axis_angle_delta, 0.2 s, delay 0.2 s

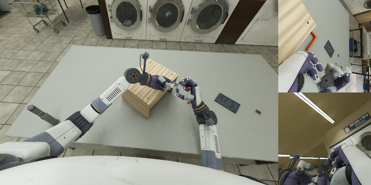R 485 -146 287, 32 95 7, 61 -26 75, 12, tips 17 28 107, 17 66 107, 6 44 67, -10 42 59, -22 40 54. L 482 -147 288, -42 -91 3, -68 34 65, 26, tips 17 -18 107, 16 -75 107, 6 -43 74, -10 -40 66, -21 -39 60. Base. Camera 123 6 712, 58 5 -81, 9 -100 0

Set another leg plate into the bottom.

right position: 0.0 0.0 0.0; gripper: 0.9; thumb: 0.0 0.2 -0.2; index: 0.0 -0.3 -0.1; middle: 0.0 0.0 0.0; ring: 0.0 0.0 0.0; little: 0.0 0.0 0.0
left position: -0.5 -1.1 0.0; rotation: 0.18 -0.97 -0.17 0.4; gripper: 2.7; thumb: -0.1 0.1 0.0; index: 0.0 0.0 0.0; middle: 0.0 0.0 0.0; ring: 0.0 0.0 0.0; little: 0.0 0.0 0.0
base: 0.0 0.0 0.0
